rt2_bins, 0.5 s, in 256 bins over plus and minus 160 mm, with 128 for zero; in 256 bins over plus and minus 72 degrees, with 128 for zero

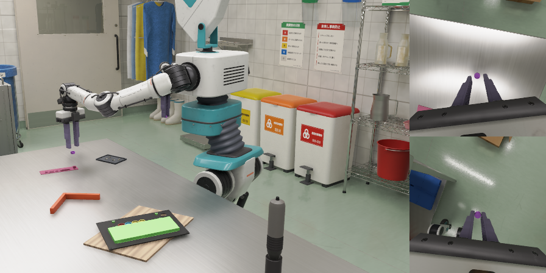R 512 -246 858, 0 1 -100, 0 -100 -1, 20. L 607 318 803, 0 0 -100, -1 -100 0, 34. Base. Camera -1015 1599 1400, 54 -80 -27, -82 -57 1

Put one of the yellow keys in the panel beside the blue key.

0 128 128 128 128 128 128 227 124 130 108 128 128 128 187 128 128 128
